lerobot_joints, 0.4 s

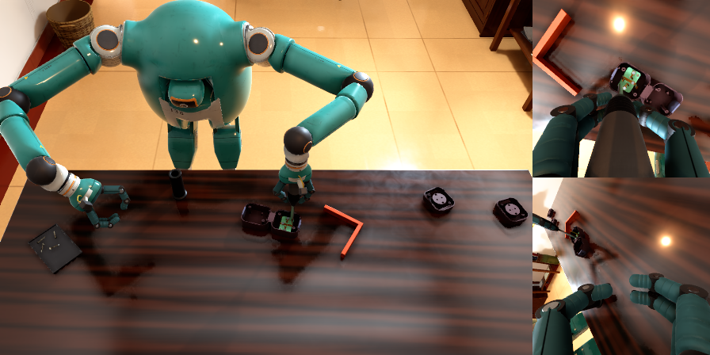R joints 78 68 -53 91 -62 62 -96, 549 -148 912, 5 69 -72, 60 -60 -53, 20, tips 0 -19 129, 12 18 131, -12 18 131. L joints 69 79 -41 107 -93 95 -35, 474 328 891, 1 0 -100, 19 -98 0, 24, tips 0 21 144, 12 -20 146, -12 -19 145. Torso joints 423. Base. Camera 1258 241 1935, -64 1 -77, 0 100 1
{"right_j1.pos": 78.1, "right_j2.pos": 68.4, "right_j3.pos": -53.2, "right_j4.pos": 91.0, "right_j5.pos": -61.8, "right_j6.pos": 62.0, "right_j7.pos": -95.8, "right_grip.pos": 16, "right_thumb_x.pos": 0.0, "right_thumb_y.pos": -19.4, "right_thumb_z.pos": 129.5, "right_index_x.pos": 11.5, "right_index_y.pos": 17.9, "right_index_z.pos": 130.8, "right_middle_x.pos": -11.5, "right_middle_y.pos": 18.0, "right_middle_z.pos": 130.7, "left_j1.pos": 69.3, "left_j2.pos": 78.7, "left_j3.pos": -40.8, "left_j4.pos": 107.1, "left_j5.pos": -93.0, "left_j6.pos": 94.9, "left_j7.pos": -35.4, "left_grip.pos": 19, "left_thumb_x.pos": 0.0, "left_thumb_y.pos": 21.2, "left_thumb_z.pos": 144.1, "left_index_x.pos": 11.5, "left_index_y.pos": -20.4, "left_index_z.pos": 145.7, "left_middle_x.pos": -11.5, "left_middle_y.pos": -19.3, "left_middle_z.pos": 144.5, "t1.pos": 423.0, "forward.pos": 0.0, "left.pos": 0.0, "turn_left.pos": 0.0}

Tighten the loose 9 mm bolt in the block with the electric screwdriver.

{"right_j1.pos": 78.6, "right_j2.pos": 68.2, "right_j3.pos": -53.3, "right_j4.pos": 90.6, "right_j5.pos": -61.9, "right_j6.pos": 62.3, "right_j7.pos": -95.6, "right_grip.pos": 16, "right_thumb_x.pos": 0.0, "right_thumb_y.pos": -19.8, "right_thumb_z.pos": 129.2, "right_index_x.pos": 11.5, "right_index_y.pos": 17.6, "right_index_z.pos": 131.0, "right_middle_x.pos": -11.5, "right_middle_y.pos": 18.5, "right_middle_z.pos": 130.8, "left_j1.pos": 67.8, "left_j2.pos": 78.1, "left_j3.pos": -41.7, "left_j4.pos": 106.8, "left_j5.pos": -94.3, "left_j6.pos": 93.2, "left_j7.pos": -36.0, "left_grip.pos": 7, "left_thumb_x.pos": 0.0, "left_thumb_y.pos": 3.2, "left_thumb_z.pos": 137.9, "left_index_x.pos": 11.5, "left_index_y.pos": -5.4, "left_index_z.pos": 141.2, "left_middle_x.pos": -11.5, "left_middle_y.pos": -6.0, "left_middle_z.pos": 141.1, "t1.pos": 421.9, "forward.pos": 0.1, "left.pos": 0.1, "turn_left.pos": 0.0}
